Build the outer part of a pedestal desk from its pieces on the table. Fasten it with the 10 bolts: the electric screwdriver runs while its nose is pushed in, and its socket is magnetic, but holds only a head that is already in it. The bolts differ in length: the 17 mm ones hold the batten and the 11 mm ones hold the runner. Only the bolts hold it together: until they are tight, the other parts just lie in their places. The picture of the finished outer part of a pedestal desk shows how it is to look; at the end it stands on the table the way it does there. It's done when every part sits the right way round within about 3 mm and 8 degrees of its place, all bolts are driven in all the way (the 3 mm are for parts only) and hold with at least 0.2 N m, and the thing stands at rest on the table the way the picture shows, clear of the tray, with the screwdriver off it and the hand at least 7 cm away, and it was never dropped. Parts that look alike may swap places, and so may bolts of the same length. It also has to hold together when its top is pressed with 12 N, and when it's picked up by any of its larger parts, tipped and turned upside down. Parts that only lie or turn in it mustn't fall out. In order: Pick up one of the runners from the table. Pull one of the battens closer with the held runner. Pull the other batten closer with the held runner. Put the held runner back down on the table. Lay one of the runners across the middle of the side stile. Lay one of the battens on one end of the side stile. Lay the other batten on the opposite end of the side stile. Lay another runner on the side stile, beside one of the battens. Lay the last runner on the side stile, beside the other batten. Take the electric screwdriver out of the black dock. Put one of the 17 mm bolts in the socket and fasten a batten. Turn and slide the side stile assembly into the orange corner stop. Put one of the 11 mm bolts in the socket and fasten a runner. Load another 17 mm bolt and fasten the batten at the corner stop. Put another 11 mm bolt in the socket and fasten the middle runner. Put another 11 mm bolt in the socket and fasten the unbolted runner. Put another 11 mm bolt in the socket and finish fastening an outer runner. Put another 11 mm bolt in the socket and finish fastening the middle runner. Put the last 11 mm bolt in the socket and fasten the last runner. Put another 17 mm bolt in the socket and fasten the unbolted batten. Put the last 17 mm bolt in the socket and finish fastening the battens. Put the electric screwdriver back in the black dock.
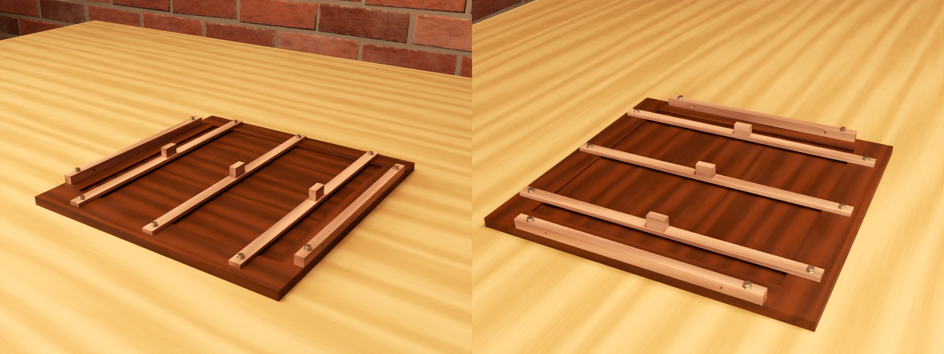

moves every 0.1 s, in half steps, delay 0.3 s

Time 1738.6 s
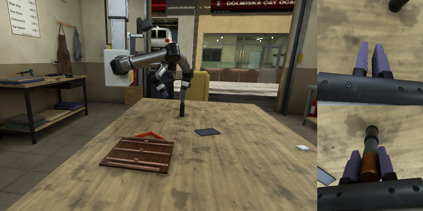C515 R551570620482598503516500599030e522489556 L520580651556582484473500404011e515511731

hold
hold
R500498500500500500526
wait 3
R500500500
hold
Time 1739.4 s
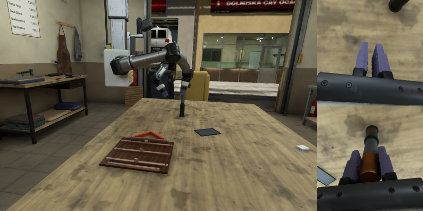C515 R551570620483598503517500599030e522489556 L520580651556582484473500404011e515511731

hold
hold
hold
hold
